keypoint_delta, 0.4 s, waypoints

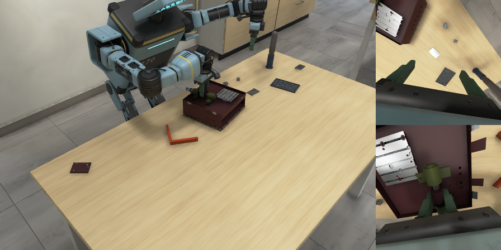R 77 886 1380, 1 100 2, -58 2 -82, 25. L 338 723 1597, 0 100 0, 28 0 96, 110. Base. Camera 1768, 0 62 78, 100 0 0

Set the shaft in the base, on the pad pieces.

R502485500480502478509500519 L501500500
